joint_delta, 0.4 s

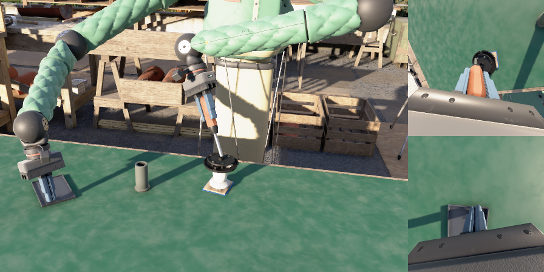R joints 50 47 -61 69 77 -65 -46, 905 -451 23, 17 24 -96, 86 -50 3, 2. L joints 88 18 -106 109 63 -99 54, 690 -35 231, 33 38 -87, -55 -67 -50, 29. Torso joints 794. Base. Camera 1753 144 668, -89 -16 -42, -19 98 3

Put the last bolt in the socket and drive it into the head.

R511508510534517450572498 L501500500500500499500471 B500500500
